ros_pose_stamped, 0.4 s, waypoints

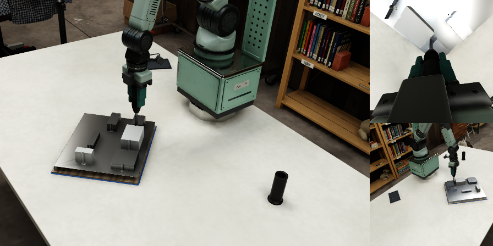R 366 2 922, 0 0 -100, 14 -99 0, 33. Camera 1040 1032 1687, -54 -62 -57, -78 62 7
pose: {position: {x: 0.3657, y: 0.0021, z: 0.9218}, orientation: {x: 0.997, y: 0.072, z: 0.001, w: 0.001}}
gripper: {position: 0.0330}

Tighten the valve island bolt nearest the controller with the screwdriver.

pose: {position: {x: 0.3656, y: 0.0022, z: 0.9174}, orientation: {x: 0.997, y: 0.072, z: -0.001, w: 0.001}}
gripper: {position: 0.0000}
